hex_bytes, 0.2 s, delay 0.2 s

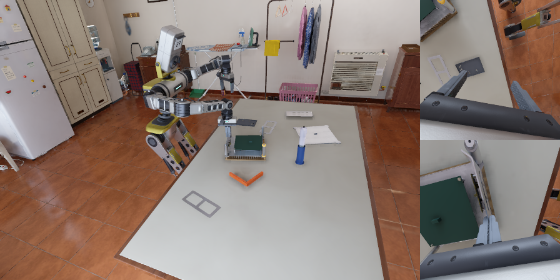R 42 774 1321, 0 100 0, -99 0 16, 1. L 66 601 1670, -1 100 1, -60 -1 80, 97. Base. Camera 873, -5 52 85, 100 9 0

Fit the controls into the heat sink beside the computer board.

7FE80680780B7FF7F3FFF8008008008008008001E6800800800
